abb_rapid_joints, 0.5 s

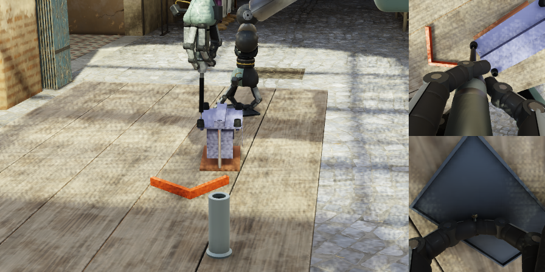R joints 52 58 -81 69 -58 -10 106, 494 -485 5, 4 -2 -100, 98 -17 4, 0, tips 0 -8 128, 23 90 139, 0 4 130, -23 97 134. L joints 107 23 -113 103 -72 12 -131, 508 98 277, -1 2 -100, -50 -87 -1, 24, tips 0 16 144, 23 5 143, 0 -26 148, -23 6 143. Torso joints 829. Camera 193 1647 568, 19 -94 -29, -98 -20 -1
T_ROB_R: MoveAbsJ [52.0,58.3,-81.5,69.4,-57.7,-10.4,106.4], vmax, fine, tool0;
T_ROB_R: g_MoveTo 0.0;
T_ROB_R: Set_thumb [0.0,-8.3,128.4];
T_ROB_R: Set_index [23.0,89.9,139.3];
T_ROB_R: Set_middle [0.0,3.9,130.3];
T_ROB_R: Set_ring [-23.0,96.9,134.2];
T_ROB_L: MoveAbsJ [107.1,22.7,-112.5,103.0,-72.0,11.9,-131.0], vmax, fine, tool0;
T_ROB_L: g_MoveTo 24.2;
T_ROB_L: Set_thumb [0.0,15.6,144.0];
T_ROB_L: Set_index [23.0,5.5,142.9];
T_ROB_L: Set_middle [0.0,-26.3,148.3];
T_ROB_L: Set_ring [-23.0,5.9,142.6];
Set_torso [829.2];

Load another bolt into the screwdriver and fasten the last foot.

T_ROB_R: MoveAbsJ [52.1,58.1,-81.5,68.9,-58.0,-10.1,106.3], vmax, fine, tool0;
T_ROB_R: Set_thumb [0.0,-6.4,127.4];
T_ROB_R: Set_index [23.0,94.3,135.5];
T_ROB_R: Set_middle [0.0,-0.2,127.5];
T_ROB_R: Set_ring [-23.0,94.7,136.4];
T_ROB_L: MoveAbsJ [106.2,22.6,-113.0,102.5,-71.3,10.9,-131.2], vmax, fine, tool0;
T_ROB_L: g_MoveTo 8.9;
T_ROB_L: Set_thumb [0.0,-1.4,136.7];
T_ROB_L: Set_index [23.0,6.4,142.5];
T_ROB_L: Set_middle [0.0,-0.3,138.4];
T_ROB_L: Set_ring [-23.0,6.5,142.2];
